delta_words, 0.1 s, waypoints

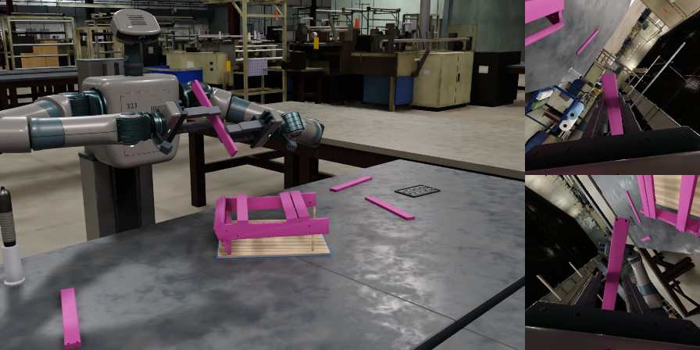R -146 222 1547, 74 0 67, -47 70 53, 48. L -103 267 1528, -73 -1 -68, 49 -70 -51, 29. Base. Camera 582, 0 24 97, 100 1 0

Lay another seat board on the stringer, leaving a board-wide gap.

R left 26 up 1 near 25 tipnear 1 L right 0 tipaway 0 close 29
